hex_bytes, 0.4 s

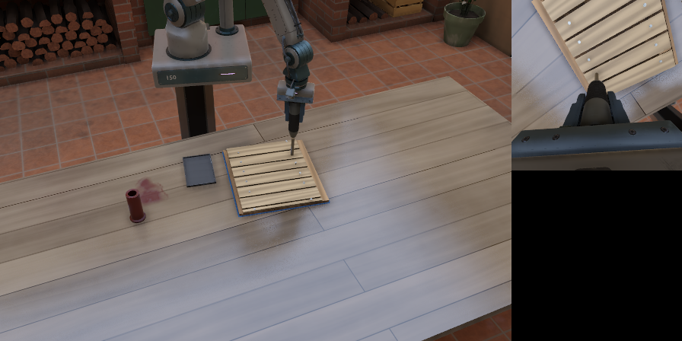R 120 924 1296, 0 100 0, -98 0 18, 34. Base. Camera 1097, 0 66 75, 100 0 0

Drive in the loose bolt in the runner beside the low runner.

7FD7FB808800800800C79800800800
